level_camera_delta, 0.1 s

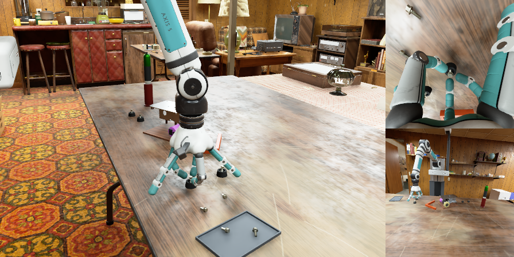R -2 419 756, 0 100 0, -39 0 92, 25, tips 0 -20 132, 113 -37 129, 12 17 132, -12 16 132, -113 -36 130. Base. Camera 437, 0 35 94, 100 0 0

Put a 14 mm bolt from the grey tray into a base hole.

R502477498500505500496t500501500i500500500m500499500r501499500l500500499 B500500500
